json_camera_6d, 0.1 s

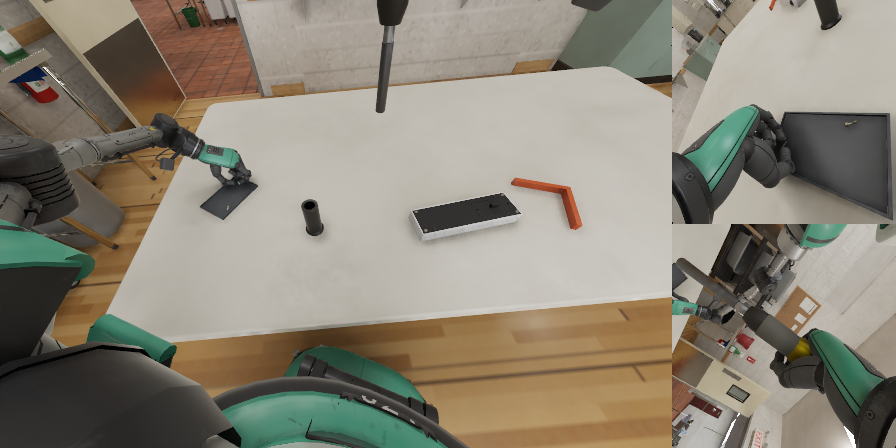R 10 -274 162, -58 -60 56, -80 55 -24, 0, tips 35 61 104, 20 35 71, 5 35 71, -9 30 66, -21 29 64. L -304 -126 703, 9 57 82, -98 19 -3, 4, tips 18 -33 106, 18 -60 108, 7 -43 74, -10 -40 66, -21 -39 60. Base. Head 20 46. Camera 488, -6 -57 -82
{"right": {"position": [0.010, -0.274, 0.162], "rotation": [0.162, 0.586, 0.794, -0.801, 0.548, -0.241], "gripper": 0.000, "thumb": [0.035, 0.061, 0.104], "index": [0.020, 0.035, 0.071], "middle": [0.005, 0.035, 0.071], "ring": [-0.009, 0.030, 0.066], "little": [-0.021, 0.029, 0.064]}, "left": {"position": [-0.304, -0.126, 0.703], "rotation": [0.176, 0.800, -0.573, -0.981, 0.193, -0.031], "gripper": 0.004, "thumb": [0.018, -0.033, 0.106], "index": [0.018, -0.060, 0.108], "middle": [0.007, -0.043, 0.074], "ring": [-0.010, -0.040, 0.066], "little": [-0.021, -0.039, 0.060]}, "base": [0.000, 0.000, 0.000], "head": [0.348, 0.804]}

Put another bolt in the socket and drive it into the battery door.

{"right": {"position": [0.010, -0.274, 0.161], "rotation": [0.165, 0.589, 0.791, -0.800, 0.549, -0.242], "gripper": 0.000, "thumb": [0.034, 0.064, 0.103], "index": [0.021, 0.045, 0.059], "middle": [0.005, 0.044, 0.053], "ring": [-0.010, 0.042, 0.052], "little": [-0.022, 0.038, 0.046]}, "left": {"position": [-0.304, -0.125, 0.705], "rotation": [0.176, 0.801, -0.573, -0.981, 0.194, -0.031], "gripper": 0.004, "thumb": [0.017, -0.033, 0.107], "index": [0.017, -0.060, 0.108], "middle": [0.007, -0.043, 0.074], "ring": [-0.010, -0.040, 0.066], "little": [-0.021, -0.039, 0.059]}, "base": [0.000, 0.000, 0.000], "head": [0.348, 0.805]}
